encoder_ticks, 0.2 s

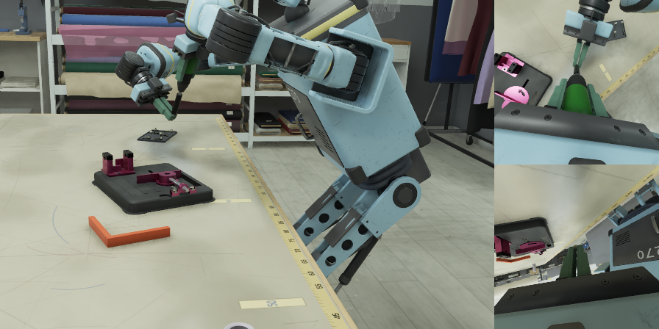R joints 112 33 -85 82 136 -85 100, 475 -71 140, -56 58 -59, -77 -62 11, 5. L joints 136 29 -82 117 -84 73 44, 439 -4 267, 21 -41 -89, -75 -65 12, 36. Torso joints 348. Base. Camera 567 1636 488, -18 -94 -28, -98 18 4
3321,2418,1079,2981,3593,1086,3188,5,3596,2373,1118,3379,1088,2883,2551,36,348,0,0,2048

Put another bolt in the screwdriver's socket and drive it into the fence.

3322,2418,1079,2980,3594,1085,3187,0,3598,2372,1118,3378,1091,2888,2551,0,348,0,0,2048
